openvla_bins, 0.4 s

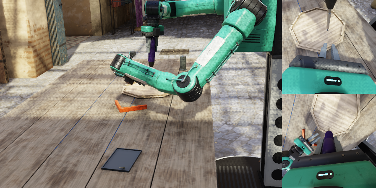R 55 -226 1812, -2 95 32, 81 -17 56, 33. L 4 -55 1785, 49 39 78, 76 25 -60, 16. Base. Camera 589, -5 -95 -31

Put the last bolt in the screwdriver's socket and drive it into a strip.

166 149 101 129 120 153 54 117 152 59 116 137 169 23 128 128 128
